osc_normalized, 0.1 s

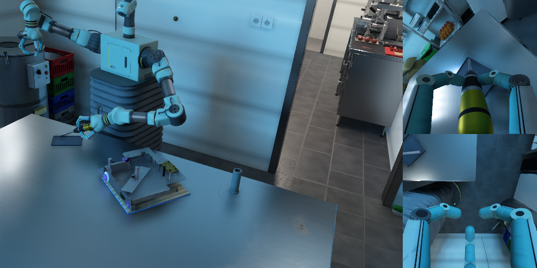R 356 -370 348, 0 0 -100, -34 -94 0, 36, tips 0 -26 133, 23 13 133, -22 13 133. L 435 39 74, 32 -82 -48, -95 -25 -21, 28, tips 0 24 132, 17 -8 132, -21 -10 133. Base. Camera 1705 1382 1025, -79 -41 -46, -50 86 11

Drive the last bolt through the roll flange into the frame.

[0.000, 0.000, 0.000, 0.000, 0.000, 0.000, 0.49, 0.000, 0.000, 0.000, 0.000, 0.000, 0.000, 0.000, 0.000, 0.000, 0.004, 0.006, 0.002, -0.051, 0.132, 0.084, 0.81, 0.000, 0.000, 0.000, 0.000, 0.000, 0.000, 0.000, 0.000, 0.000, 0.000, 0.000, 0.000]
